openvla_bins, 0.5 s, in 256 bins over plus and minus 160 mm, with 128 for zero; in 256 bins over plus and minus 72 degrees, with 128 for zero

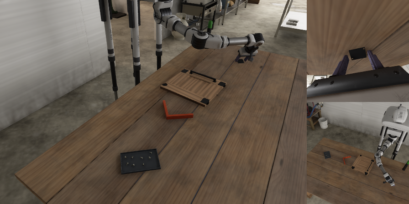R 630 -305 1491, -6 36 93, -99 7 -9, 58. Base. Camera 672, 0 -80 -60

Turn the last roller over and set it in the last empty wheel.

128 128 128 128 128 128 122 128 128 128
